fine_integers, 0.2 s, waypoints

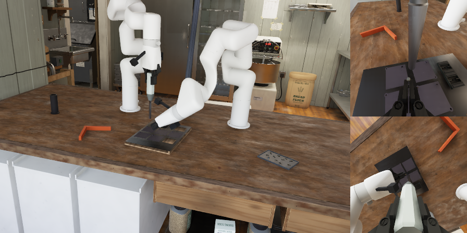R 397 -79 292, 0 0 -100, -55 -84 0, 34. L 415 -41 72, -24 -75 -62, -95 30 0, 2. Camera 1652 373 604, -91 -24 -35, -27 96 5
39714,-7853,29159,-30089,8958,30,3362,41467,-4056,7196,13736,-18730,6664,190

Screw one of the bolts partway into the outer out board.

39720,-7856,29280,-30089,8954,30,0,41331,-4598,7213,13768,-18698,6705,0
